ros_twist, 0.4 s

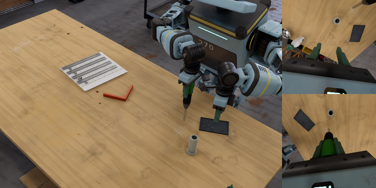R 499 124 1061, -1 0 -100, 100 6 -1, 33. L 526 301 1062, 0 0 -100, -94 -33 0, 50. Base. Camera 1529 769 2036, -57 -51 -64, -68 73 3

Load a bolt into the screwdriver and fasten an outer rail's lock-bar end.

right_twist: {linear: {x: 0.000, y: 0.000, z: 0.000}, angular: {x: 0.00, y: 0.00, z: 0.00}}
right_gripper: {position: 0.000}
left_twist: {linear: {x: 0.000, y: 0.000, z: 0.000}, angular: {x: 0.00, y: 0.00, z: 0.00}}
left_gripper: {position: 0.050}
cmd_vel: {linear: {x: -0.047, y: -0.159}, angular: {z: 0.003}}
